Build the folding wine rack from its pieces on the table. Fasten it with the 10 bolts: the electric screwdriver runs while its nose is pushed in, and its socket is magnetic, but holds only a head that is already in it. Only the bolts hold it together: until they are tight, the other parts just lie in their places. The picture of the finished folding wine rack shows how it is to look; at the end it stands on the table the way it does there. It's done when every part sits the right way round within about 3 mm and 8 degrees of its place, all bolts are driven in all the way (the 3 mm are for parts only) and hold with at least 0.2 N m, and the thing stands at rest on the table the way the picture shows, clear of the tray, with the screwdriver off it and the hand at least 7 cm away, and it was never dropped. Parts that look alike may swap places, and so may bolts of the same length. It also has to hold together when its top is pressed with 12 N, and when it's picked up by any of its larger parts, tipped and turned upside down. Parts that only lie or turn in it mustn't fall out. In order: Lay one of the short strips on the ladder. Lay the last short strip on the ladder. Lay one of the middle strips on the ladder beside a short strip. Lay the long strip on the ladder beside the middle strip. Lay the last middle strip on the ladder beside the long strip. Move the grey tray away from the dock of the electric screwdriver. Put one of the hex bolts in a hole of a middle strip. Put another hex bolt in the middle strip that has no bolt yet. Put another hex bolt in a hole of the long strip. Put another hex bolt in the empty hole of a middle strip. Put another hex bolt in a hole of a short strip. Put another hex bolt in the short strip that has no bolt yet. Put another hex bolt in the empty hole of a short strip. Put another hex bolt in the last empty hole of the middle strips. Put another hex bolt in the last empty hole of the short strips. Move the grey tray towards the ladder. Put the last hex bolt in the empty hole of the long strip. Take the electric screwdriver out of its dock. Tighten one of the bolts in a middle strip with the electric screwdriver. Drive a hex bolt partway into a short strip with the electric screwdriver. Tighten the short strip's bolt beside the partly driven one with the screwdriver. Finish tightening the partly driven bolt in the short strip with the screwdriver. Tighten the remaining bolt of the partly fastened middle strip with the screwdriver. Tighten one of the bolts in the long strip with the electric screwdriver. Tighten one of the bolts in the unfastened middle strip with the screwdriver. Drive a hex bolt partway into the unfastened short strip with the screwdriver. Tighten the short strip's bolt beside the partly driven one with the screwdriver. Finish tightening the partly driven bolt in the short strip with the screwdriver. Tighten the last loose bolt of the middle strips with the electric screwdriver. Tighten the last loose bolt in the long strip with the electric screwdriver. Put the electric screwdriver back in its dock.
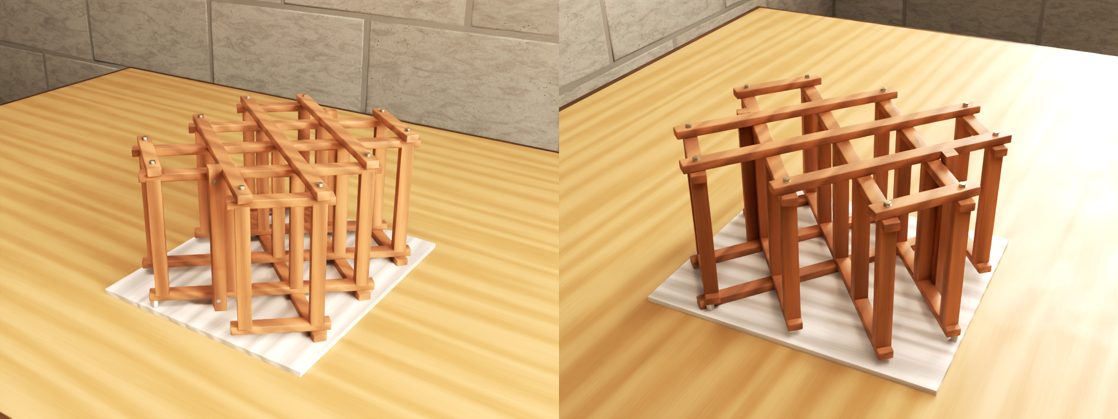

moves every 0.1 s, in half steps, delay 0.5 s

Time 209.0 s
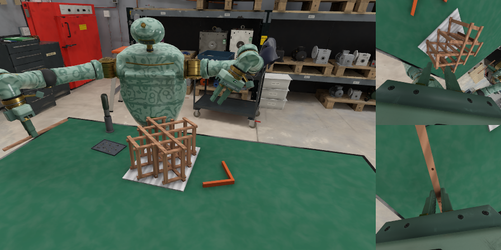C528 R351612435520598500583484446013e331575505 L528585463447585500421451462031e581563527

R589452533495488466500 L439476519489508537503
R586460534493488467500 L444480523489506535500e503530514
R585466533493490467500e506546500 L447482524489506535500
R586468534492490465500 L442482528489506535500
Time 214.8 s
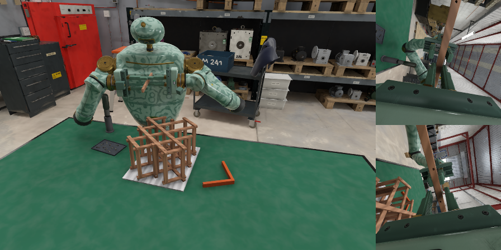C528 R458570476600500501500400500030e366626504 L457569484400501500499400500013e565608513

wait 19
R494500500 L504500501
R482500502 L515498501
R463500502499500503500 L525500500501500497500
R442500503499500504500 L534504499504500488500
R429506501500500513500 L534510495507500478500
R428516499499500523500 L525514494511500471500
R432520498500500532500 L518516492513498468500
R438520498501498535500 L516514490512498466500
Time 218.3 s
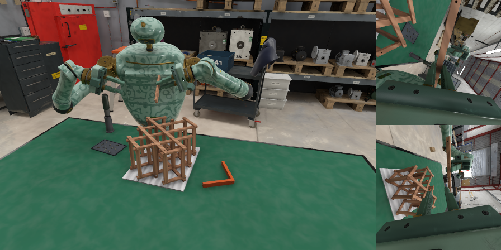C528 R428577475592539500539408500030e337606509 L469575480409542500458411484013e572587512

R446518497500500538500 L516518492507490466500
R446518497500500538500 L516518490507490466500
R444518498500500538500 L518518490507490464500
R444518496500500538500 L518518490507490464500
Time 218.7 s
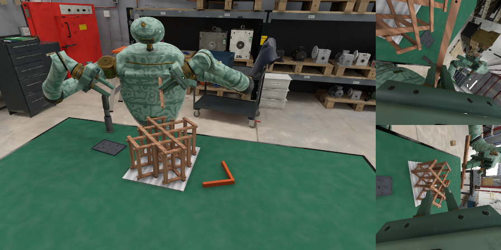C528 R415582474578563500563422501030e330593510 L472579478423564500438426474013e570578507

R444516496500500538500 L518520492507488464500
R446514497500500538500 L518522492506488466500
R444512498500500538500 L520524491504488467500
R446510497500500536500 L518526492503488465500
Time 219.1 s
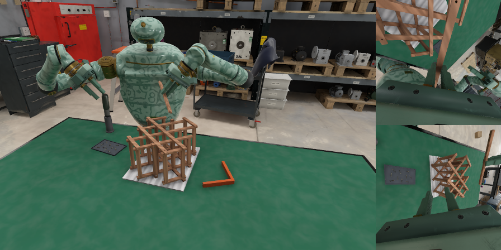C528 R405585473560580500580440501030e327585511 L475582476439580500425443466013e567571504

R448508496499500534500 L518530490503488465500
R451510498500500532500 L520536489501488466500
R457508498501500527500 L518546492500488468500
R464506500499500522500 L515558493500490475500e477510482
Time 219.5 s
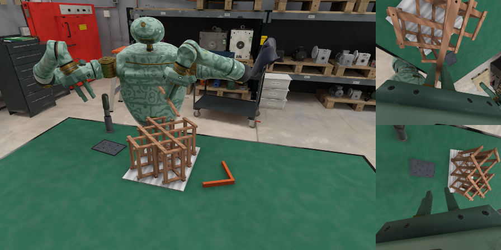C528 R393589472536593500593464501030e325576512 L478587473462592500417466457013e562563500

R473504501499500515500 L511562494501494483500
R482502502499500511500 L506556500499496492500
R490502501 L503544503
L501526502500500500500
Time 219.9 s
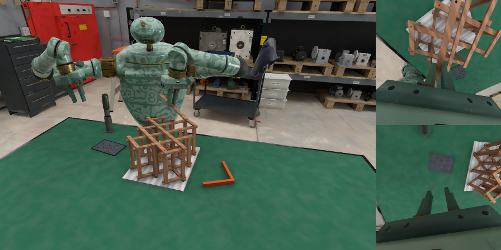C528 R380592471510600501600490500030e325567514 L483595471489599500415491447013e555556496

L501512502
L501504502
hold
hold
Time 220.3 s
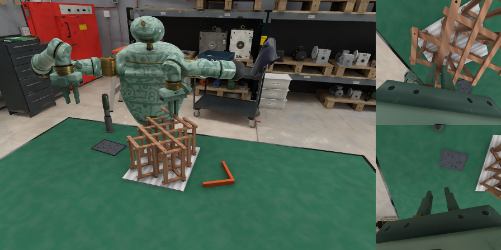C528 R375593471500600500600500500030e324565515 L484607470500600500417500444013e553560494

hold
hold
hold
hold
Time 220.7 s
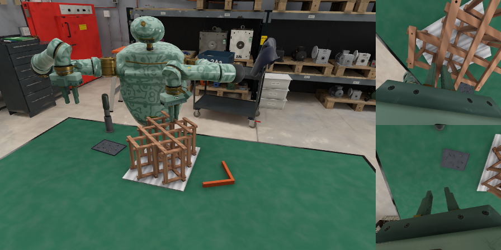C528 R375593471499600500600501500030e324564515 L485611470500600500417500444013e553563494

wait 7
L498502501
L498506501
L498508501
L499510503
L499510503
L499510503
L501508502
L501508502
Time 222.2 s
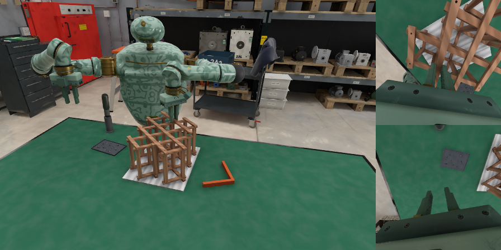C528 R375593471499600500600501500030e324564515 L484612470500600500418500443013e553563493

L501506502
L501504502
L501504502
hold
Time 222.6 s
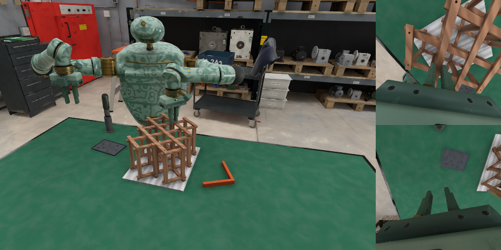C528 R375593471499600500600501500030e324564515 L484614470500600500417500443013e553564493

L500502500
hold
L502500499
hold
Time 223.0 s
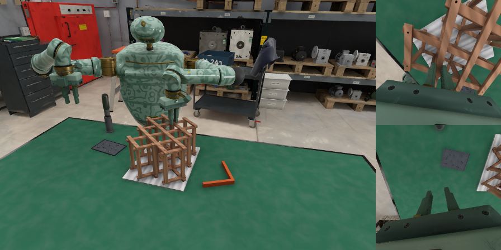C528 R375593471499600500600501500030e324564515 L484615470500600500417500444013e553566493

hold
hold
hold
hold
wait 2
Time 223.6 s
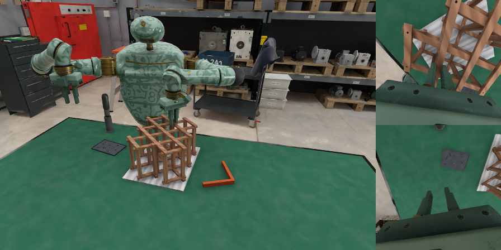C528 R375593471499600500600501500030e324564515 L484616470500600500417500444013e553566493

hold
hold
hold
hold
L500500500500500500514
L500500500500500500513
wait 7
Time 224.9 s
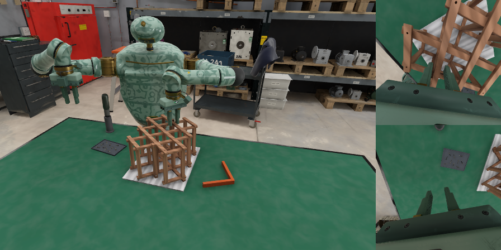C528 R375593471499600500600501500030e324564515 L484616470500600500417500444027e553566493

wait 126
R503500503500498500500 L501492502
R506502504500494500508 L503482501
R511506507500488500500 L508462499
R516512509500482500512 L516444499e510470509
R522516509500474500500 L536436500
R527518510500468500513 L561442505
R529516511500466500500 L580450507
R530518513500464500512 L593462507
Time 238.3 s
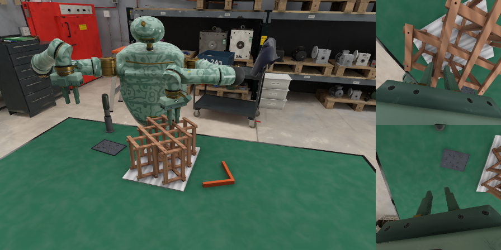C528 R376593471499600500600501504038e324565515 L485613470500600500417500444026e554563494

R529522511500464500500 L601470506
R529524511500464500512 L602478508e555512564
R527526512500464500500e508516487 L604484509
R526528514500464500513 L608486508
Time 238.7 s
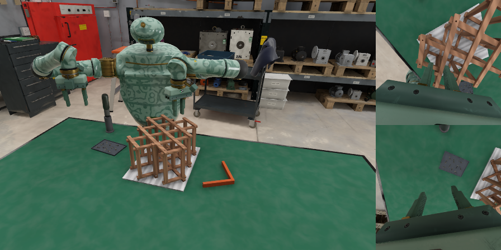C528 R380596473499600500598501521063e325566513 L492602470500600500418500443026e559558499

R525536513502464499500 L606490502
R527532512499464498509 L600486502
R527540516500464500500 L596490508
R527548512500466500500 L587494507
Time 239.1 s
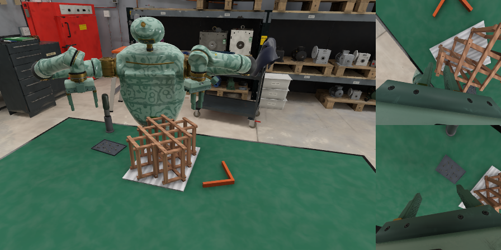C528 R386601475499600500589501546087e327567511 L513595471500600500417500444026e572558512

R528558507500466500500 L573498505
R528564507499466498500 L559498505
R527572510499470498500 L540498506
R523582511500476500500 L524500502
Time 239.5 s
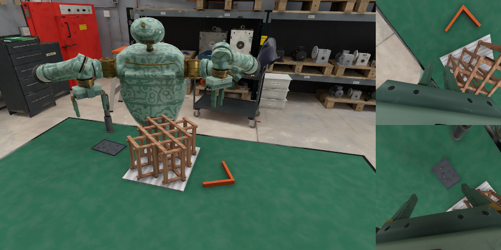C528 R392609478499600500571501571109e329572507 L537592473500600500417500444026e581562527

R516588509500482500500 L513500500499500498500
R508584506499490498500 L504500501
R504570505499496498500
R501556504
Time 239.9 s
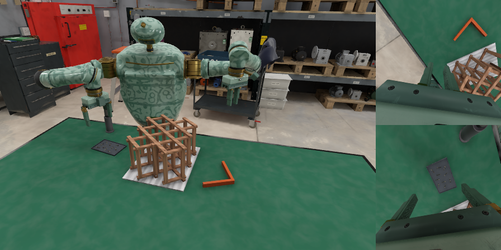C528 R398621480499600499553501585109e331577505 L551592474500600500417500444026e584564533

R501538502
R499524503
R499510503
hold
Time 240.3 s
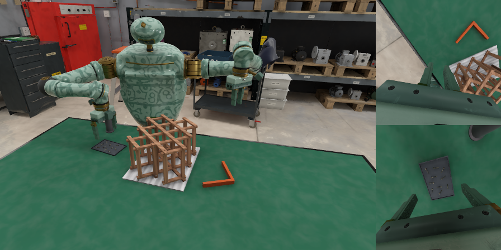C528 R402639481499600500541501591109e333586504 L554592474500600500417500444026e584564534

hold
hold
hold
hold
